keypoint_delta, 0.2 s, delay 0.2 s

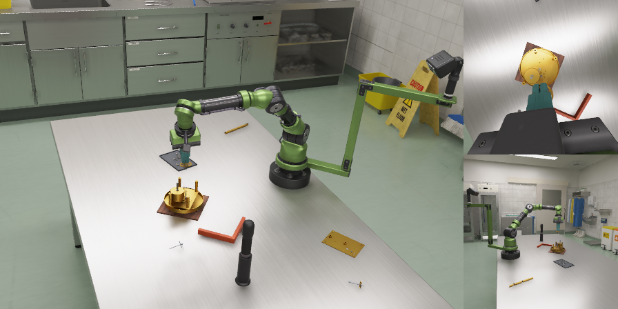R -105 860 1463, -1 96 26, 95 -7 30, 1. Camera 1079, 3 50 87, 100 -7 0

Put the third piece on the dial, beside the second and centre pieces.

R543564540465495488457503479
